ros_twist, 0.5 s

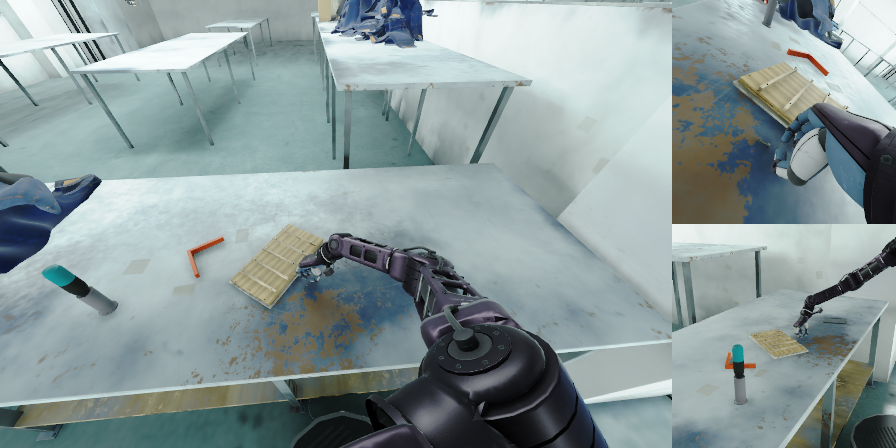R 517 -205 17, -13 19 -97, 81 58 0, 2, tips 14 28 91, 15 51 92, 5 36 62, -8 34 55, -18 33 50. Base. Head -34 44. Camera 119 -49 693, 59 -40 -70, -56 -83 0

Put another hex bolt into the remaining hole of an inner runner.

twist: {linear: {x: -0.014, y: 0.026, z: -0.014}, angular: {x: -0.01, y: -0.01, z: -0.06}}
gripper: {position: 0.002}
thumb: {thumb_x: 0.000, thumb_y: 0.000, thumb_z: 0.000}
index: {index_x: 0.000, index_y: 0.000, index_z: 0.000}
middle: {middle_x: 0.000, middle_y: 0.000, middle_z: 0.000}
ring: {ring_x: 0.000, ring_y: 0.000, ring_z: 0.000}
little: {little_x: 0.000, little_y: 0.000, little_z: 0.000}
cmd_vel: {linear: {x: 0.000, y: 0.000}, angular: {z: 0.000}}
head: {pan: 0.00, tilt: 0.00}
